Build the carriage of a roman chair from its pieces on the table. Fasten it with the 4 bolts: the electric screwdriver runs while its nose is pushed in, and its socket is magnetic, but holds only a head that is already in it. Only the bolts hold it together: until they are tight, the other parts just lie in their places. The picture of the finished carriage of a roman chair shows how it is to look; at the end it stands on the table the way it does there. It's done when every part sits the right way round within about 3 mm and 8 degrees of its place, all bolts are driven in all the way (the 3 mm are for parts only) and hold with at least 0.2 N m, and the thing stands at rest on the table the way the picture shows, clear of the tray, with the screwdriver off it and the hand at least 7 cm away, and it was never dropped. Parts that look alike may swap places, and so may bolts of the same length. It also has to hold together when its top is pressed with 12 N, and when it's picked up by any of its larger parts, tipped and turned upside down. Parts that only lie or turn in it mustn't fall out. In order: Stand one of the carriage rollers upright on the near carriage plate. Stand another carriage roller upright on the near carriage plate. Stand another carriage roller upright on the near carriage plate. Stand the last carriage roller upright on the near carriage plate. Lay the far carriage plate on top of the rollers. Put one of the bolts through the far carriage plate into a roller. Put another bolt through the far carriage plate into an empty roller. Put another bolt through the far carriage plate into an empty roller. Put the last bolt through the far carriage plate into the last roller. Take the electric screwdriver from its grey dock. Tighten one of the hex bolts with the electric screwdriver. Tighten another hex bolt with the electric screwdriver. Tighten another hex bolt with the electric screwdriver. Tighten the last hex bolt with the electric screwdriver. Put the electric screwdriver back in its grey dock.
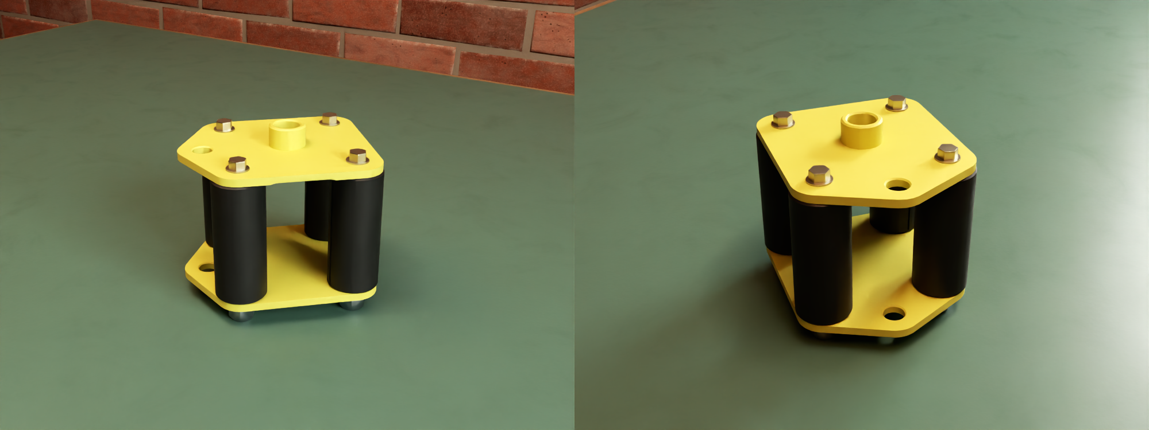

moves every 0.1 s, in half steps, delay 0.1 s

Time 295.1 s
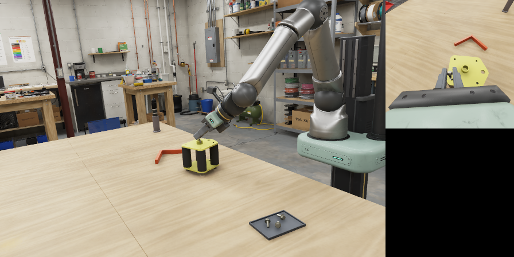C514 R498567500432562539551501586013e600470505

hold
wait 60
R500502500
R500508498
R502514498502500502500
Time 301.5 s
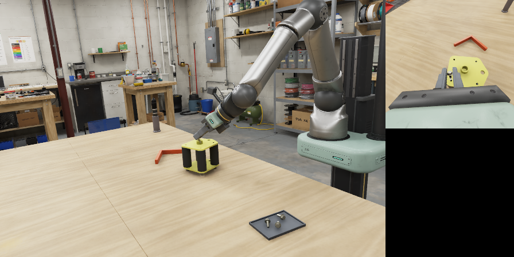C514 R498567500432561540551501586013e600470504

R502518498
R500516498500500502500
R500512498
R502508500
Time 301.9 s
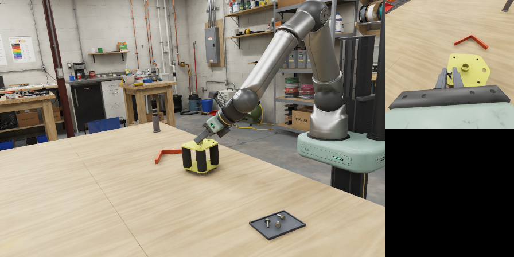C514 R499571500431560540551502586013e599472502

R500506500
R498504500
R498504500
hold
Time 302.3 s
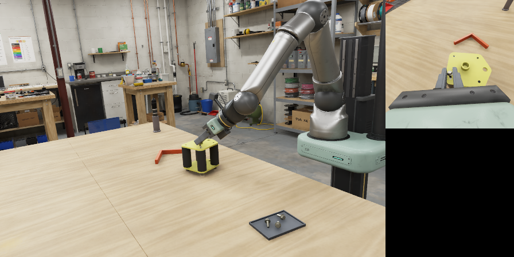C514 R499572500431560540551502586013e599472501

R498504502502500502500
R498504502503500505500
R498500500506500511500
R498498500510500519500
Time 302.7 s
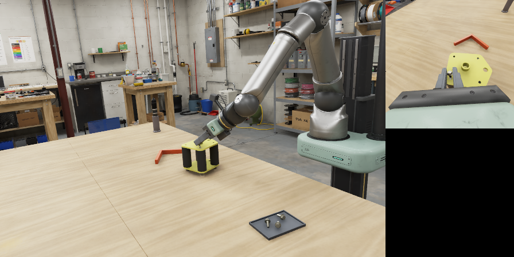C514 R498572500429557541551502586013e599473500

R500500500513500523500
R502500498515500526500
R504498499516500528500
R507500497516500528500
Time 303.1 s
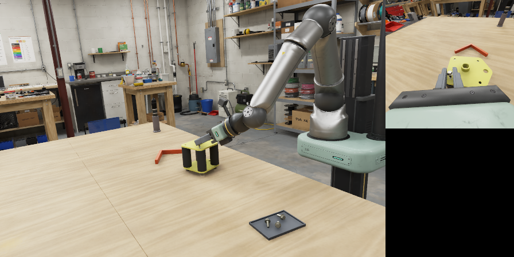C514 R499572499420539546551502586013e601478492

R507500495514500528500
R508500493511500523500
R505500497508500512500
hold
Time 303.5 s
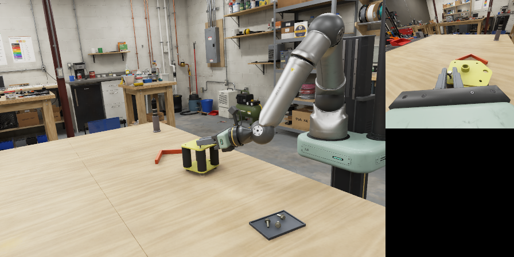C514 R500571499415519549550503587013e602486482

hold
hold
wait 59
R502504498502500502500
R502506498
